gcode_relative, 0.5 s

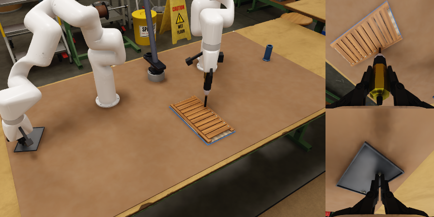R 168 -770 32, -21 -6 -97, 26 -97 0, 4. L 389 60 201, 0 1 -100, -87 50 1, 33. Camera 1213 -668 900, -67 39 -64, 51 86 -1

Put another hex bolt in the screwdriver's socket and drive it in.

T1 G91 G1 X-3.8 Y-0.9 Z-2.6 A2.6 B-9.8 C-0.2 S7.9
T2 G91 G1 X0.0 Y0.0 Z0.0 A0.0 B0.0 C0.0 S0.0
